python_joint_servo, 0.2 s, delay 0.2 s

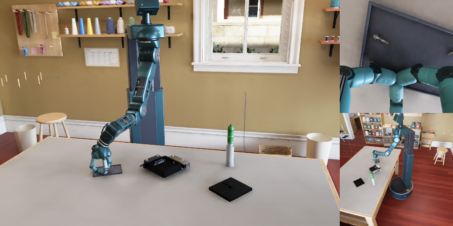R joints 37 28 64 -36 -74 -105, 451 -344 763, 10 -1 -99, 26 97 1, 2, tips 0 -10 136, 7 4 135, -8 5 135. Torso joints 668. Base. Camera 1950 -385 1548, -92 25 -30, 27 96 -3
arm.servo_j([0.640, 0.494, 1.118, -0.620, -1.294, -1.832])
arm.gripper.move(0.002)
arm.move_thumb(0.000, -0.010, 0.136)
arm.move_index(0.007, 0.004, 0.135)
arm.move_middle(-0.008, 0.005, 0.135)
torso.move(0.668)
base.move(0.000, 0.000, 0.000)

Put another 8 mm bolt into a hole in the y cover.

arm.servo_j([0.664, 0.445, 1.201, -0.607, -1.309, -1.873])
arm.gripper.move(0.000)
arm.move_thumb(0.000, -0.008, 0.135)
arm.move_index(0.006, 0.003, 0.134)
arm.move_middle(-0.006, 0.004, 0.134)
